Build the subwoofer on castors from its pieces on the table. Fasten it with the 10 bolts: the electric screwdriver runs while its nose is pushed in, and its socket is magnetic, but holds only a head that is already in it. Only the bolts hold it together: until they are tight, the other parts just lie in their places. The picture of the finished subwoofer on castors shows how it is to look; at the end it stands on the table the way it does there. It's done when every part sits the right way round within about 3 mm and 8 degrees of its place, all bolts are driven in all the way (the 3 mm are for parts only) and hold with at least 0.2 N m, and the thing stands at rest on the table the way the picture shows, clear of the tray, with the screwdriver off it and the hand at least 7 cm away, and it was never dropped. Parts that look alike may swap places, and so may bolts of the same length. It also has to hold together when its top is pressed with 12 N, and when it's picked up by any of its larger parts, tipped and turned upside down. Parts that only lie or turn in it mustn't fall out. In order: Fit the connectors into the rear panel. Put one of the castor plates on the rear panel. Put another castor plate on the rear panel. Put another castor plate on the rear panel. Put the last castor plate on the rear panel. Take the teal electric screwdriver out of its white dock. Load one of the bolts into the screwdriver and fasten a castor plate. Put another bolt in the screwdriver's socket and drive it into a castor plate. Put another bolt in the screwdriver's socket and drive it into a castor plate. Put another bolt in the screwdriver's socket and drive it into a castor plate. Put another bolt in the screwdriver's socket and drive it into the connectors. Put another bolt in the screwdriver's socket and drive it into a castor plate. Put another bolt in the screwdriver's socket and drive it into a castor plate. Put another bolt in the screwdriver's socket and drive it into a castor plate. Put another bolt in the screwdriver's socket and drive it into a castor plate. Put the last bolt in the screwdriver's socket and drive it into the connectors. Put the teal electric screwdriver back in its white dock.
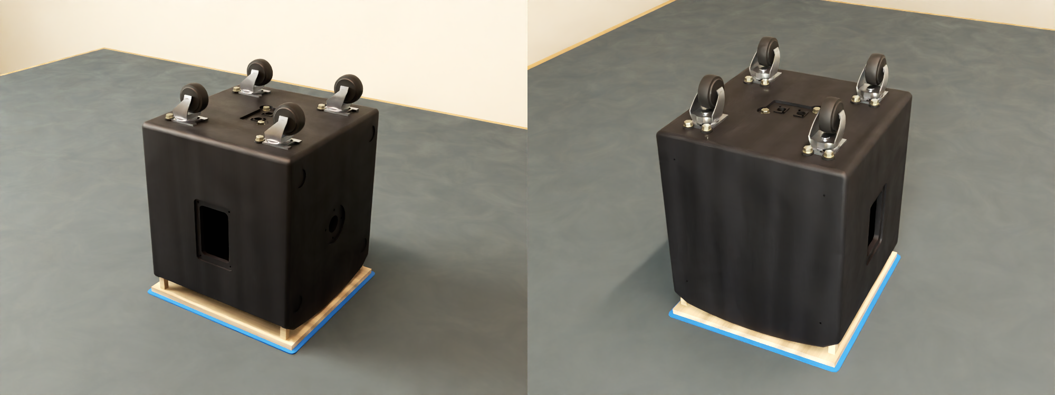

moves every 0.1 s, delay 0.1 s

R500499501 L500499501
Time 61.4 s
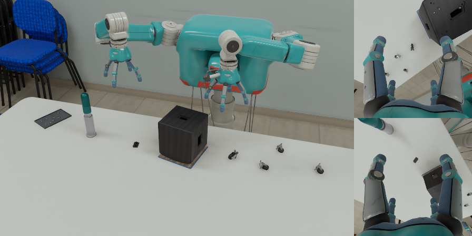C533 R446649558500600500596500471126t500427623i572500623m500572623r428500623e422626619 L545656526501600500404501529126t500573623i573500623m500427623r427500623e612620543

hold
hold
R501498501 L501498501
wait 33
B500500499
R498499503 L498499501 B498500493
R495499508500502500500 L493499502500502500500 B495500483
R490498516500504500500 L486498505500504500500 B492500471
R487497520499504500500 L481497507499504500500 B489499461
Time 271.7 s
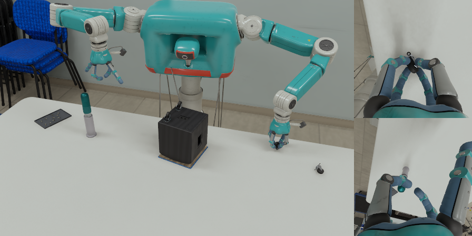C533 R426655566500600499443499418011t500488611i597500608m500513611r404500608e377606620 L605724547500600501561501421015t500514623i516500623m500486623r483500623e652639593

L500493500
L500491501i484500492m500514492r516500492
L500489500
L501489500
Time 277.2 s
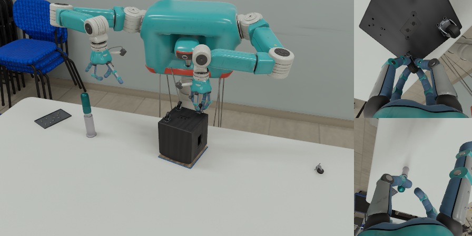C533 R426655566500600499443499418011t500488611i597500608m500513611r404500608e377607620 L523677548500600500412501548014t500514623i516500623m500486622r483500623e594632552

Li484501492r516501492
Li484501492r516501492
Li484501492r516501492
Li485501492r516501492
Li485501492r516501492
Li485501492r516501492
Li484501492r516501492
Li484501492r516501492
Li485501492r516501492
Li485501492r516501492
Li485501492r516501492
L501499501i485501492r516501492
L501502501i485501492r516501492
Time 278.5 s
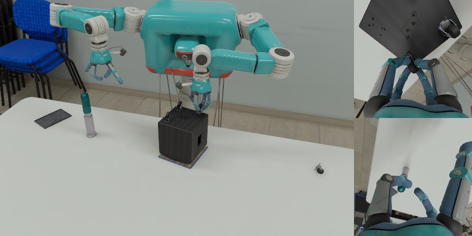C533 R426655566500600499443499418011t500488611i597500608m500513611r404500608e377607620 L523677548500600500412501548014t500514623i516500623m500486622r483500623e594632552

L501504501i485501492r516501492
L501504502500501501500i485501492r516501492
L501503502i485501492r516501492
L501503501500500500500i485501492r516501492
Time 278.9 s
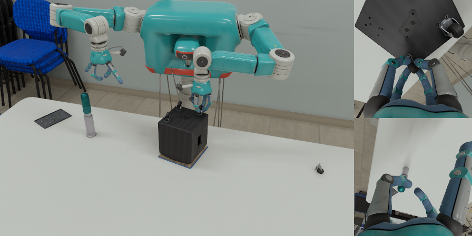C533 R426655566500600499443499418011t500488611i597500608m500513611r404500608e377607620 L523680548500600500413500549014t500514623i516500623m500486622r483500623e595634552

L500504501i485501492r516501492
L500504501i485501492r516501492
L500503501i485501492r516501492
L500502501i485501492r516501492
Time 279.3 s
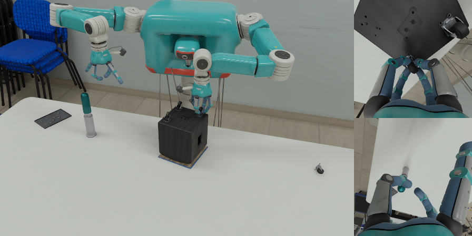C533 R426655566500600499443499418011t500488611i597500608m500513611r404500608e377607620 L523681548500600500412500548014t500513623i515500623m500486622r484500623e595635552

L500498501i485501493r516501493
Li485501493r516501493
Li485501493r516501492
Li484501493r516501492
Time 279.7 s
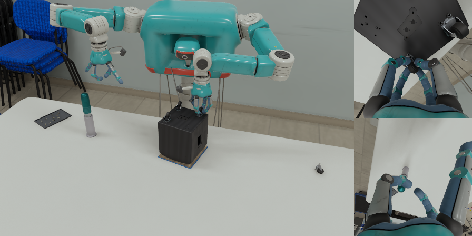C533 R426655566500600499443499418011t500488611i597500608m500513611r404500608e377607620 L523681548500600500412500548014t500513623i516500623m500486623r484500623e595634552

Li484501492r516501492
Li484501492r516501492
Li484501492r516501492
Li484501492r516501492
Li484501492r516501492
Li484501492r516501492
Li484501492r516501492
Li484501492r516501492
Li484501492r516501492
Li484501492r516501492
Li484501492r516501492
Li484501492r516501492
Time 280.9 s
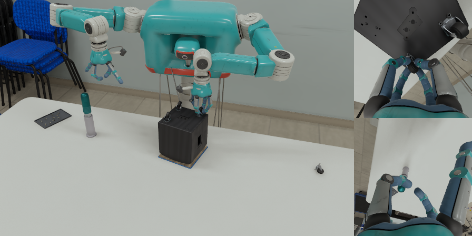C533 R426655566500600499443499418011t500488611i597500608m500513611r404500608e377607620 L523681548500600500412500548014t500513623i515500623m500486623r484500623e595634552

Li484501492r516501492
Li484501492r516501492
Li484501492r516501492
Li484501492r516501492
Li484501492r516501492
L501500501i484501492r516501492
Li484501492r516501492
Li484501492r516501492
L500500501i484501492r516501492
Li484501492r516501492
Li484501492r516501492
Lt500490495i484501492r516501492
Li484501492r516501492
Li484501492r516501492
Li484501492r516501492
Li484501492r516501492
Li484501491r516501491
Li484501491r516501491
Lt500495498i492501496m500507497r508501496
L500500500t500501500i500500501m500501500r500500501
Lt500501500i501500500m500499500r499500500
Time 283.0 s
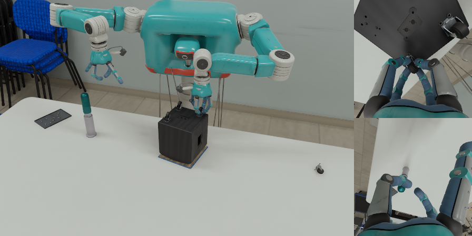C533 R426655566500600499443499418011t500488611i597500608m500513611r404500608e377607620 L523681548500600500412500548016t500514623i516500624m500486623r483500623e595634552

Lt500502500i503500500m500497500r498500500
Lt500503500i504500500m500496500r497500500
Lt500508500i507500500m500492500r492500500
Lt500512500i511500500m500489500r490500500
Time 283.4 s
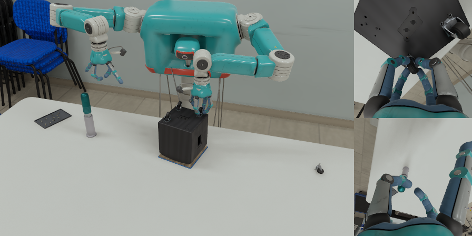C533 R426655566500600499443499418011t500488611i597500608m500513611r404500608e377607620 L523682548500600500412500548022t500517623i519500624m500482623r480500624e595635552

Lt500509499i508500499r493500499
hold
Lt500501500r499500500
hold
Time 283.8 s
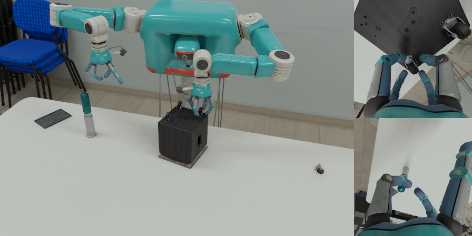C533 R426655566500600499443499418011t500488611i597500608m500513611r404500608e377607620 L523682548500600500412500548042t500528623i528500623m500472623r472500623e595635552

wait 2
L500497501
L500494501
L500489502
L500484502
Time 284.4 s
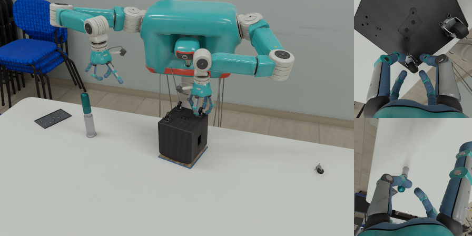C533 R426655566500600499443499418011t500488611i597500608m500513611r404500608e377607620 L523680548500600500413500548042t500528623i528500623m500472623r472500623e595634552

L500480501
L500482500
L500486500
L500491501
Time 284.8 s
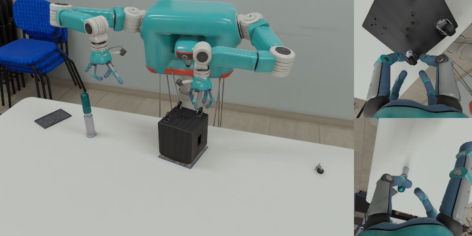C533 R426655566500600499443499418011t500488611i597500608m500513611r404500608e377607620 L523673548500600500413500548042t500528623i528500623m500472623r472500623e595630551

hold
hold
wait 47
Lt500501500i501500501r499500500
Lt500509503i513500503m500491503r488500502
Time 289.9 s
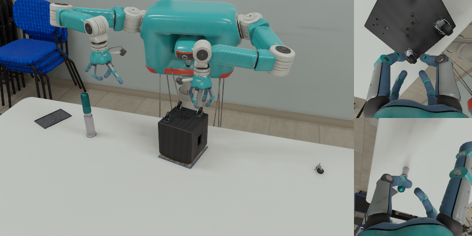C533 R426655566500600499443499418011t500488611i597500608m500513611r404500608e377607620 L523673548500600500412500548042t500528623i528500623m500472623r472500623e595630551

Lt500523504i533500503m500476504r469500503
Lt500536501i553500493m500463501r449500495
Lt500533497i553500484m500464497r446500484
Lt500522496r462500483
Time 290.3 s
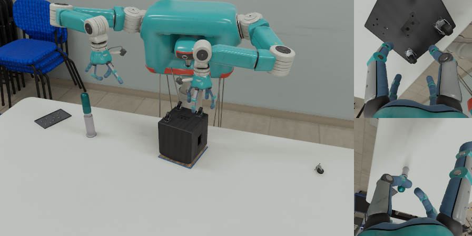C533 R426655566500600499443499418011t500488611i597500608m500513611r404500608e377607620 L523673548500600500412500548110t500562626i578500621m500439626r425500622e595630551

Lt500511497i517500489
Li507500495r491500493
Li504500496
hold
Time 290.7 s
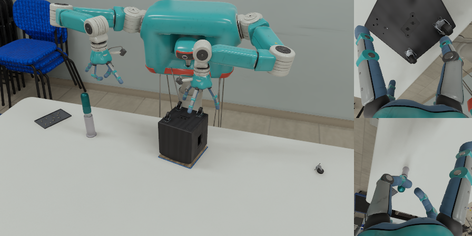C533 R426655566500600499443499418011t500488611i597500608m500513611r404500608e377607620 L523673548500600500412500548126t500573623i594500610m500428623r405500609e595630551

Li502500498
hold
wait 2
L504497500500499500500t500491500m500509500
L510497498500497500500t500487500m500512500
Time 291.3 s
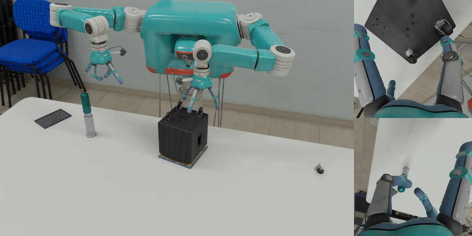C533 R426655566500600499443499418011t500488611i597500608m500513611r404500608e377607620 L523672548500600500412500548126t500571623i596500608m500430623r404500608e595629552

L521497495500494500500t500488500m500511500
L532496491500492500500t500491500m500511500
L541495488500489500500t500494500m500511500
L546496487500488500500t500495500m500511500
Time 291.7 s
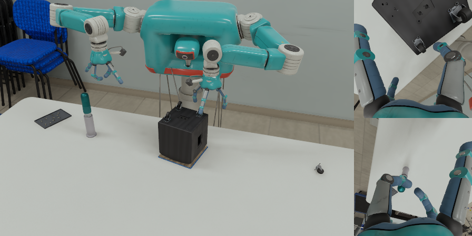C533 R426655566500600499443499418011t500488611i597500608m500513611r404500608e377607620 L536671544500600500407500537098t500557623i596500608m500445624r404500608e607629554

L548496487500487500500t500495500m500511500
L548494487500487500500t500494500m500511500
L548494487500487500500t500492500m500511500
L548494487500487500500t500492500m500512500
